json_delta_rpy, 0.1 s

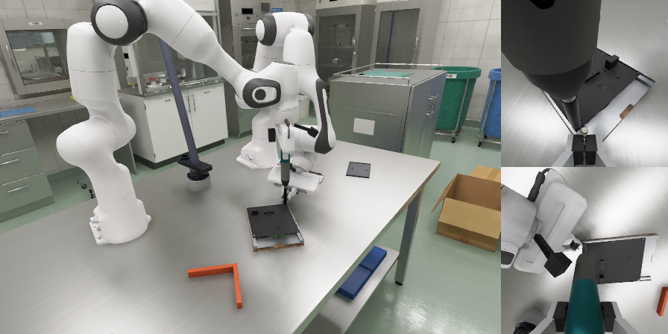R 399 78 221, -1 0 -100, 70 -71 -1, 31. L 385 105 41, 15 -86 -50, -99 -17 0, 2. Camera 964 -655 585, -64 65 -41, 73 69 -5

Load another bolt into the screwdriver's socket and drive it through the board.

{"right": {"position": {"x": -0.2, "y": -0.7, "z": -0.1}, "grip": 0.00}, "left": {"grip": 0.00}}
